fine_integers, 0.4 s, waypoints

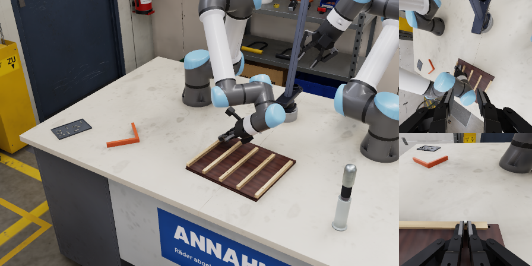R 340 -116 47, -8 -78 -62, -100 9 0, 6. L 209 143 386, 13 -48 -87, -23 84 -50, 42. Camera 1658 631 1026, -71 -46 -54, -54 84 -2
34006,-11572,4725,15952,-17475,7629,615,20915,14285,38631,-3903,29476,-7907,4210

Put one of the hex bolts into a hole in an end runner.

34005,-11570,4723,15912,-17447,7674,2115,20903,14288,38635,-3904,29476,-7908,4211
